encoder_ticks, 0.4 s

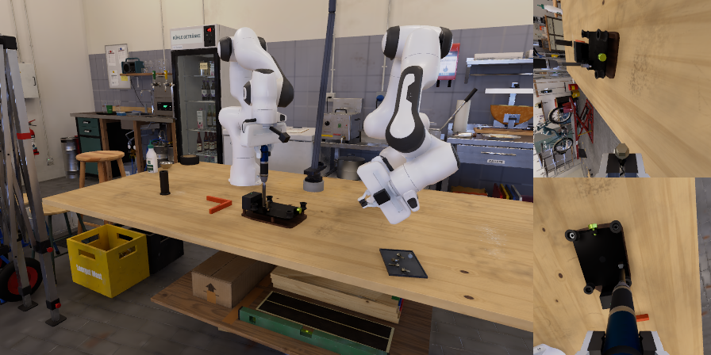R joints 6 4 34 127 -3 49 -33, 472 -20 1011, 0 0 -100, 97 -26 0, 30. L joints -30 13 15 141 62 60 -56, 497 342 897, 7 -81 -58, -11 57 -81, 4. Camera 1516 540 1229, -86 -45 -25, -47 88 0
2113,2092,2436,3497,2013,2610,1669,30,1708,2193,2219,3653,2753,2733,1415,4

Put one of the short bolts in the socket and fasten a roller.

2114,2095,2436,3498,2012,2608,1670,0,1709,2193,2210,3669,2801,2819,1726,0
